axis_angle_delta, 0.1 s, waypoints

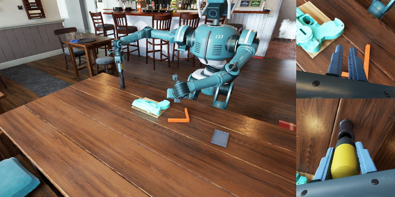R 339 -615 935, 0 0 -100, -86 -50 0, 37. L 488 -30 932, -61 -47 -64, -57 82 -5, 12. Base. Camera 1279 373 1443, -69 -52 -51, -59 80 -3

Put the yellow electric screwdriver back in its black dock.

right position: 0.0 0.0 -1.1; rotation: -0.94 -0.34 -0.04 0.1; gripper: 0.0
left position: 0.0 0.0 0.0; rotation: -0.53 -0.48 -0.70 0.6
base: 0.0 0.0 0.0
